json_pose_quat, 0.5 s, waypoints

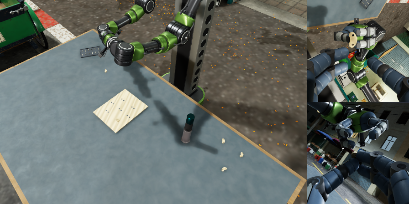R 557 -11 309, 54 70 48, 36 -70 62, 0, tips 0 -7 144, 12 6 146, -12 6 146. L 573 30 360, -43 -69 -58, 27 -71 65, 26, tips 0 22 145, 12 -21 147, -12 -21 147. Base. Camera 1043 808 992, -43 -45 -78, -72 70 0
{"right": {"position": [0.557, -0.011, 0.309], "rotation": [0.059, -0.339, -0.383, -0.857], "gripper": 0.000, "thumb": [0.000, -0.007, 0.144], "index": [0.012, 0.006, 0.146], "middle": [-0.012, 0.006, 0.146]}, "left": {"position": [0.573, 0.030, 0.360], "rotation": [0.377, 0.887, 0.040, -0.261], "gripper": 0.026, "thumb": [0.000, 0.022, 0.145], "index": [0.012, -0.021, 0.147], "middle": [-0.012, -0.021, 0.147]}, "base": [0.000, 0.000, 0.000]}

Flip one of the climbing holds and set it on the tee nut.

{"right": {"position": [0.547, -0.011, 0.328], "rotation": [0.037, -0.265, -0.378, -0.886], "thumb": [0.000, -0.003, 0.143], "index": [0.012, 0.003, 0.144], "middle": [-0.012, 0.001, 0.144]}, "left": {"thumb": [0.000, 0.022, 0.146]}}
